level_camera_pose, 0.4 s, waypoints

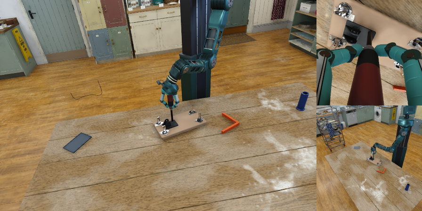R -4 718 1045, -3 100 0, 97 3 25, 24, tips 0 -21 152, 16 9 151, -18 10 152. Base. Camera 870, -6 56 82, 99 11 0
R499680511497600500597503525024t500500500i500500500m500500500 B500500500

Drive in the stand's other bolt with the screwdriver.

R499678511497600500597503525009t500521489i476483483m527484482
